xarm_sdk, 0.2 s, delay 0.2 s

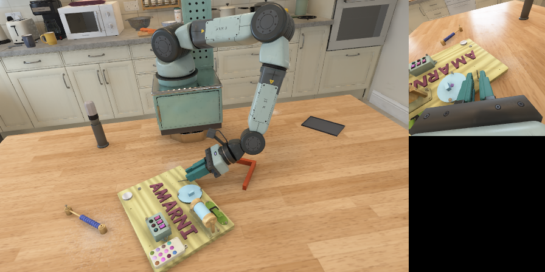R 332 -27 41, -4 -88 -47, -100 5 0, 16. Camera 945 -31 575, -84 8 -54, 13 99 -7
arm.set_servo_cartesian([331.9, -27.4, 40.9, 179.8, -61.8, -92.5])
arm.set_gripper_position(144)

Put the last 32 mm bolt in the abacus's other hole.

arm.set_servo_cartesian([331.0, -36.4, 32.1, 179.8, -61.9, -93.0])
